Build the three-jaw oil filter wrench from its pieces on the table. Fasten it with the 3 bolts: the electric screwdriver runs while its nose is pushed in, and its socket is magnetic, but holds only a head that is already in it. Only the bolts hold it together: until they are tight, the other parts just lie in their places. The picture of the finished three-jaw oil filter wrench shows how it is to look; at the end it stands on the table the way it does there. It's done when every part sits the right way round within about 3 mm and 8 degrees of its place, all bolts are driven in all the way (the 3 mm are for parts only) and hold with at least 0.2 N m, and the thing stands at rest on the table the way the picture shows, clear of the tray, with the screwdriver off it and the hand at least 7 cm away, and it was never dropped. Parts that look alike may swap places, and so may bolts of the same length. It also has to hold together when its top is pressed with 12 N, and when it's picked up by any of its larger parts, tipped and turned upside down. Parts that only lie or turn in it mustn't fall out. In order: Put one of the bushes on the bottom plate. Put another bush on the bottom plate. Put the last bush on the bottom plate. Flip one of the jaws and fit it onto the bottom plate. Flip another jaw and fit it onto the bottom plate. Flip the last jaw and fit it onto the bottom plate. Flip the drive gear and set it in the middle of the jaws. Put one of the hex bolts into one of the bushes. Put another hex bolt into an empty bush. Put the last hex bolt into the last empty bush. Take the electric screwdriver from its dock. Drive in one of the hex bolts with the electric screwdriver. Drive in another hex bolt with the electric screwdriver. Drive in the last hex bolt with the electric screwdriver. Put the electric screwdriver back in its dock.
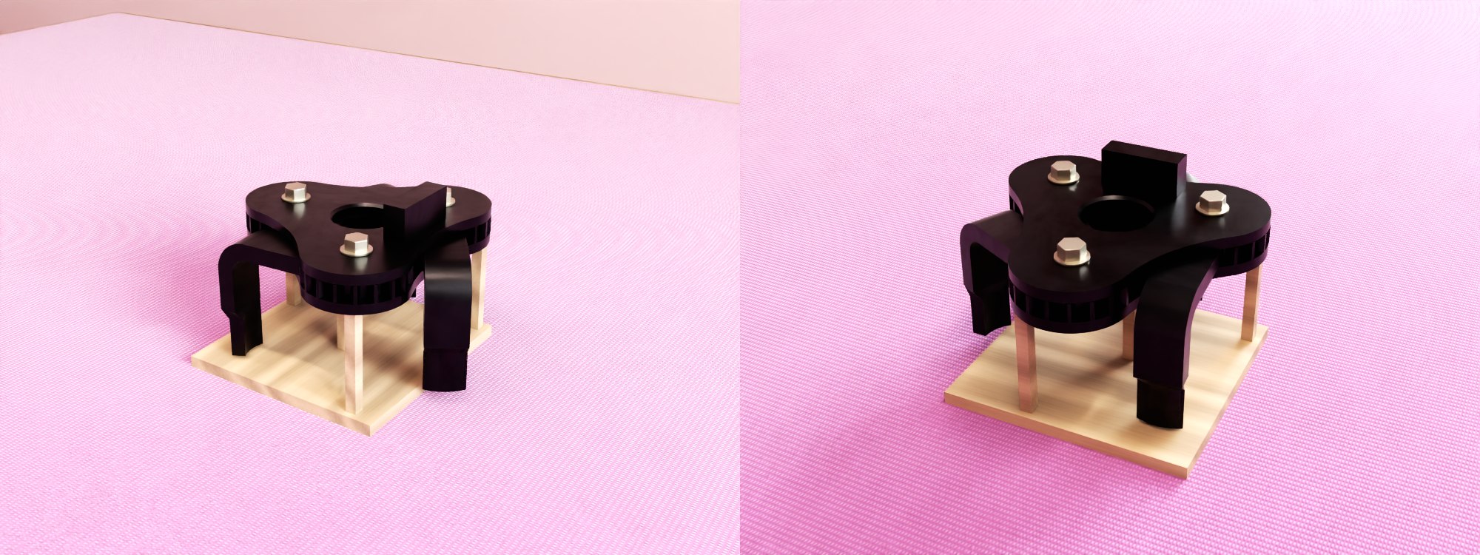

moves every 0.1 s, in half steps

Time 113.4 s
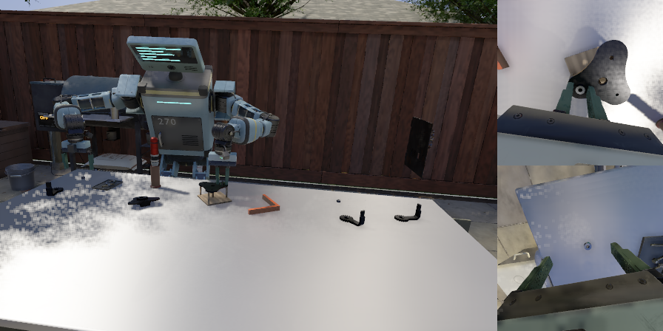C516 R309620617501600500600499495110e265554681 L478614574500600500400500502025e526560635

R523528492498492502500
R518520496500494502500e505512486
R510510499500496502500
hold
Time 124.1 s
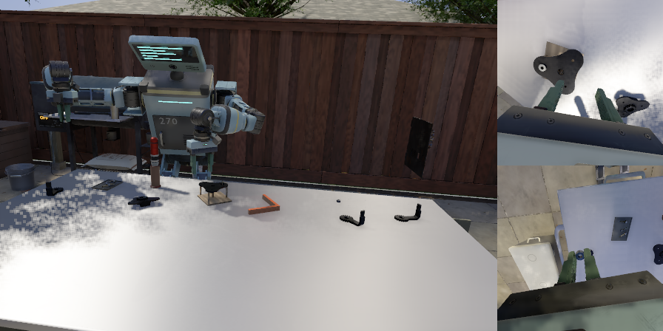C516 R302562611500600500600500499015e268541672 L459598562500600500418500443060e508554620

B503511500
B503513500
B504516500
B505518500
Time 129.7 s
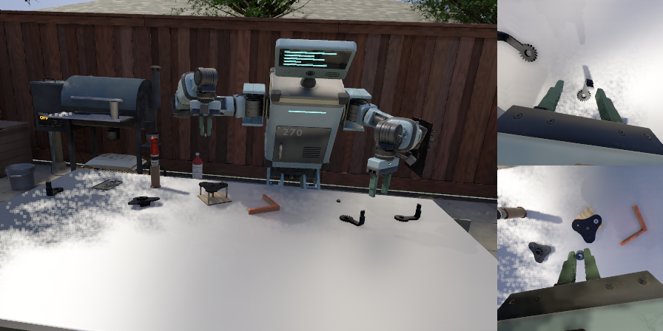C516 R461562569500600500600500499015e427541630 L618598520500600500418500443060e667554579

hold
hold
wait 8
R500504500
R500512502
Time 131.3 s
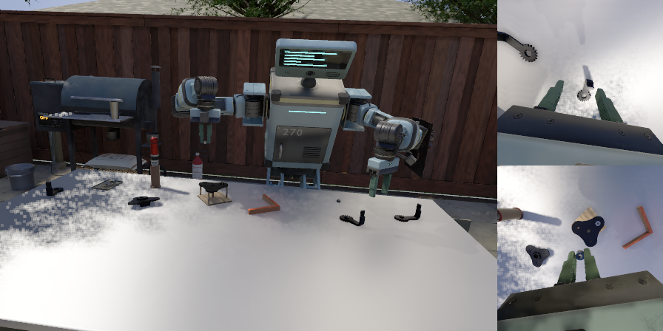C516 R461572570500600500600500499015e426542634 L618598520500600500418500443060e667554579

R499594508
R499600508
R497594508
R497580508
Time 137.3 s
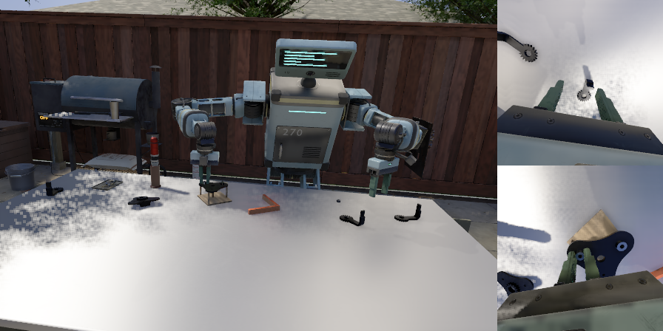C516 R460614574500600500600500499015e425547641 L618598520500600500418500443060e667554579

hold
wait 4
R500502500500500500514
R500502500500500500510
hold
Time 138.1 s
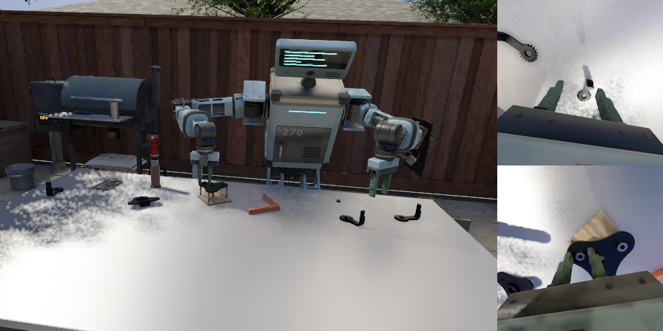C516 R460614574500600500600500499029e425547641 L618598520500600500418500443060e667554579

hold
hold
hold
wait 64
R500498500 L502500500
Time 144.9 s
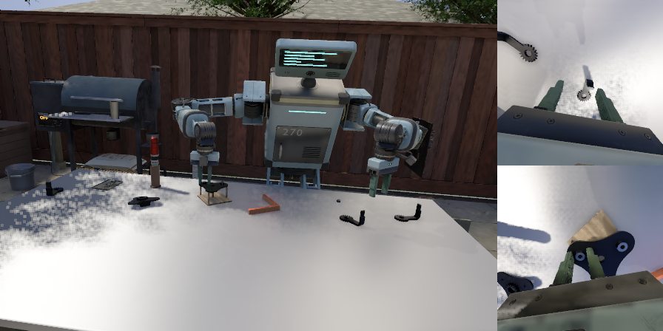C516 R460614574500600500600500499025e425547641 L618598520500600500418500443060e667554579

R500490500 L508500499
R502480500 L518500500
R510466501 L534502501
R524458500500500500504 L550502502
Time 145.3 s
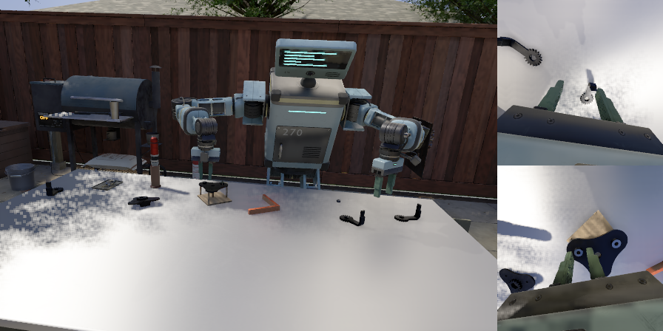C516 R462609574500600500600500499025e425546641 L624598520500600500418500443060e670554580

R552468499 L568500500
R579484503e510516459 L582498499
R595496504 L590498500
R603500503 L593498502
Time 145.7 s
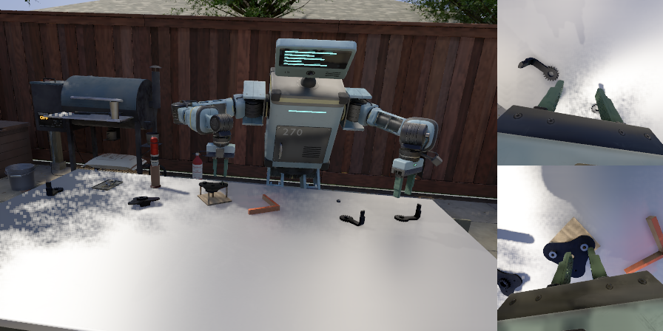C516 R479605574500600500600500499029e427550633 L642598520500600500418500443060e679553585

R605508503 L593500502
R607510503 L590500500
R607512505500500500503 L576504499e530490521
R605510505e553538421 L558504499
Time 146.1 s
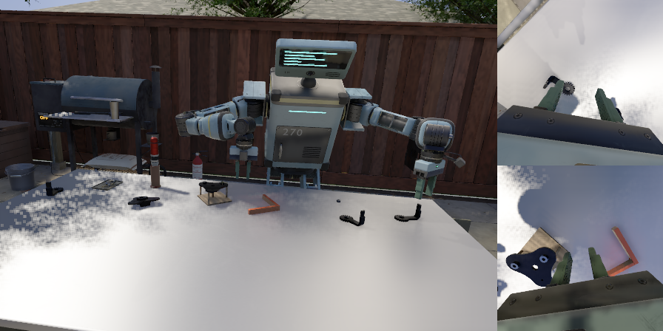C516 R502608575499600500600501499032e435560617 L660599520500600500418500443060e687552591

R603510505500500500497 L538502501
R605508503 L522500500
R607512503 L510502499
R607512503e580512425 L504500500
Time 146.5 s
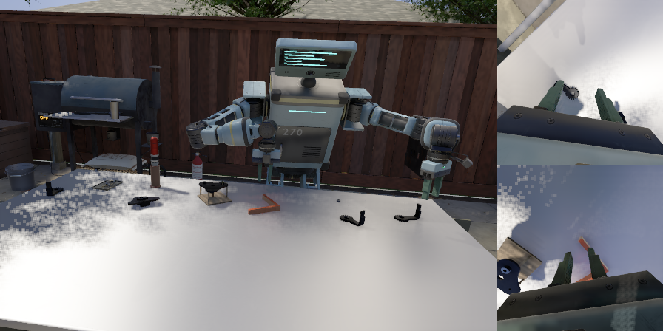C516 R525610576499600500600501499029e451568600 L664599520500600500418500443060e689551593

R607510503e582498427
R606508501e586490432
R604510501500500498504
R602508499
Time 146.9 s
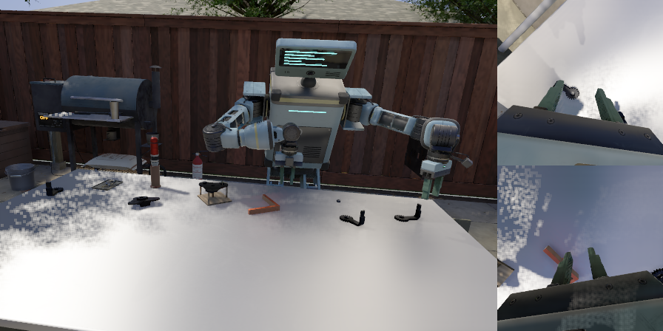C516 R548612576499600500600501499033e470567585 L664599520500600500418500443060e689551593

R604510501
R609508502
R609508504
R607508505
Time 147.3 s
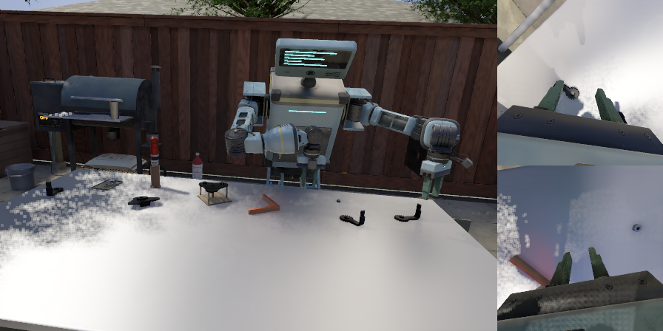C516 R572614576499600500600501499033e493570578 L664599520500600500418500443060e689551593

R605510503
R603510503
R597514502
R587518502
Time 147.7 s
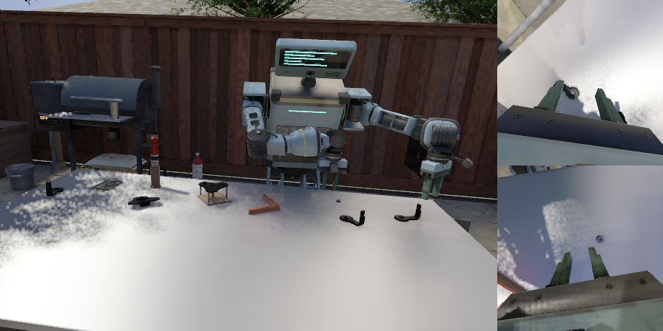C516 R593617577499600500600501498033e515570577 L664599520500600500418500443060e689551593

R570526502
R554530501
R530530499
R510522499
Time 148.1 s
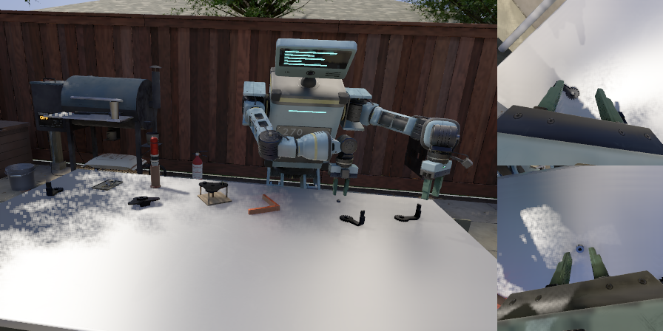C516 R603623577499600500600501498033e526571580 L664599520500600500418500443060e689551593

R500512498
hold
hold
hold
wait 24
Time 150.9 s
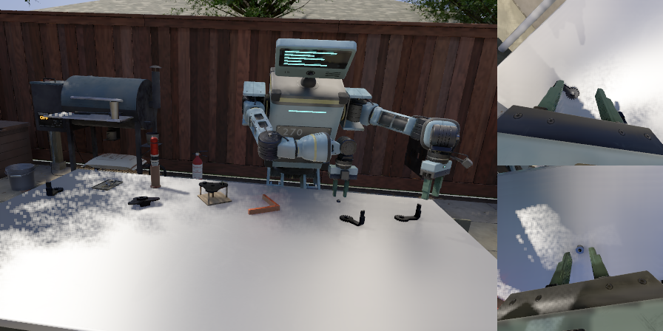C516 R603623577500600500600500499033e526572580 L664599520500600500418500443060e689551593

R500502500500500500497
R500506500500500500507
R500512500500500500497
R500520500
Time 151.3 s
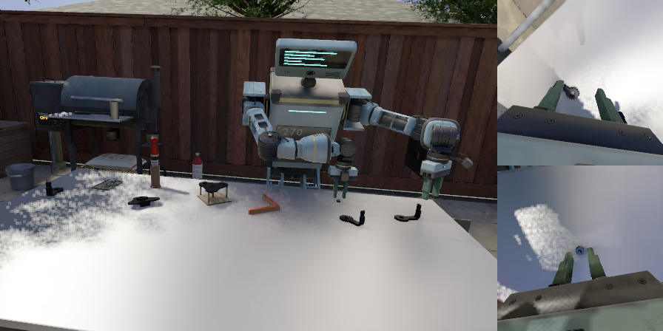C516 R603625577500600500600500499027e526572580 L664599520500600500418500443060e689551593

R500524500
R500520500
R498514500
hold
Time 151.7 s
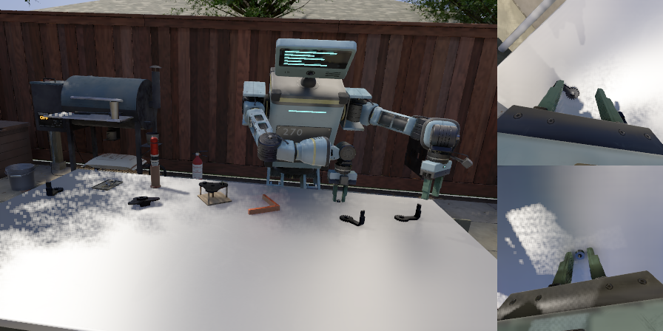C516 R603629577500600500600500499027e526574581 L664599520500600500418500443060e689551593

R500502500
R500500500500500500484
hold
hold
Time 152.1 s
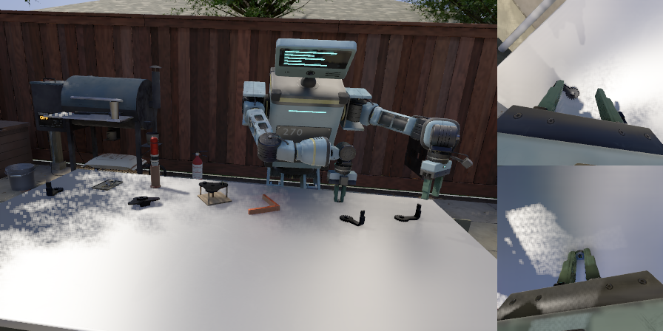C516 R603629577500600500600500499015e526574581 L664599520500600500418500443060e689551593

hold
hold
R500500500500500500494
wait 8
R500498500
R500490500
R498478500
R494462499
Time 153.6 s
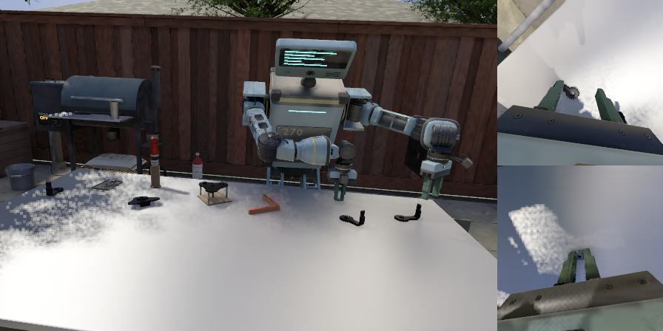C516 R602627577500600500600500499015e525573581 L664599520500600500418500443060e689551593

R482454496
R455456490
R427464488
R409474488e413498488
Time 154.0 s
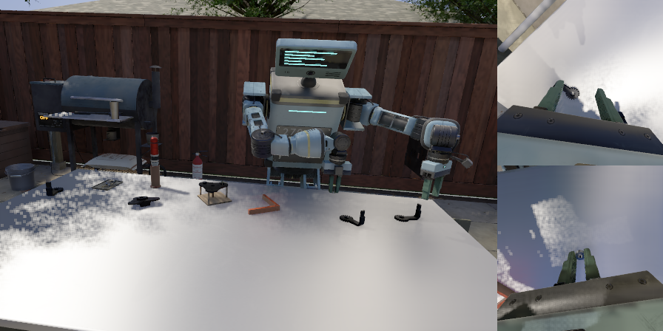C516 R593618575500600499600500499015e516569577 L664599520500600500418500443060e689551593

R400482487
R400484487
R400484487
R400488487
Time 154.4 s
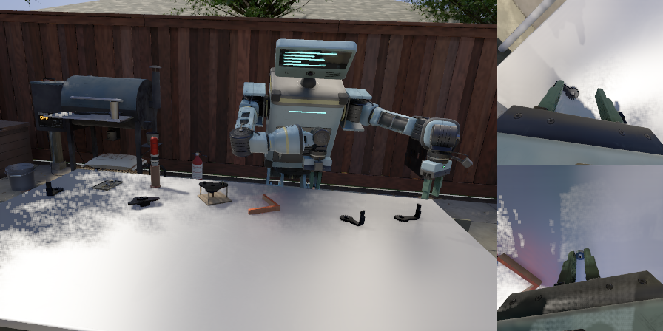C516 R572614573500600499600500499015e495568577 L664599520500600500418500443060e689552593

R398490485
R398492487
R399492489
R399490489
